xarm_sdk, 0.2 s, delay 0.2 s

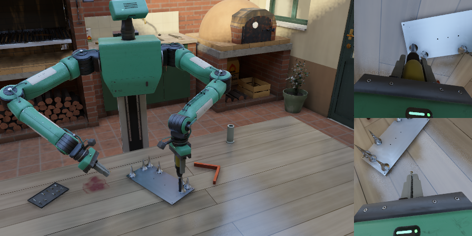R 595 -192 861, 18 69 -71, 97 -25 0, 2. L 699 113 900, -1 -1 -100, -97 -23 1, 34. Base. Camera 1768 -149 1637, -88 21 -42, 24 97 -2
right.set_servo_cartesian([594.9, -191.5, 861.2, -179.7, -45.0, 75.1])
right.set_gripper_position(14)
left.set_servo_cartesian([699.3, 112.7, 899.7, 179.6, -0.5, -76.8])
left.set_gripper_position(265)
base.move(0.0, 0.0, 0.0)

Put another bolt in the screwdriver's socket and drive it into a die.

right.set_servo_cartesian([595.2, -191.6, 860.9, -179.8, -45.1, 75.3])
right.set_gripper_position(0)
left.set_servo_cartesian([699.2, 113.4, 898.7, 179.8, -0.3, -76.8])
left.set_gripper_position(3)
